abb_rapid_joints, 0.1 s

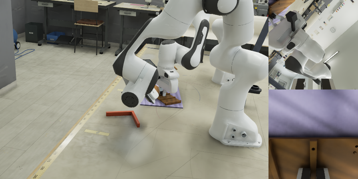R joints 64 31 -10 129 15 21 -1, 389 58 29, 1 1 -100, 67 -74 0, 8. L joints -58 22 34 141 62 88 -24, 450 310 195, 0 -100 0, 68 0 73, 21. Camera 202 1715 701, 19 -91 -37, -97 -23 7
T_ROB_R: MoveAbsJ [64.1,30.9,-10.5,128.9,15.1,20.8,-1.4], vmax, fine, tool0;
T_ROB_R: g_MoveTo 7.8;
T_ROB_L: MoveAbsJ [-57.8,22.0,34.0,141.5,61.8,88.0,-24.0], vmax, fine, tool0;
T_ROB_L: g_MoveTo 20.7;

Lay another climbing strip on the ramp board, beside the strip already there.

T_ROB_R: MoveAbsJ [64.2,30.8,-10.5,129.0,15.1,20.7,-1.3], vmax, fine, tool0;
T_ROB_R: g_MoveTo 21.4;
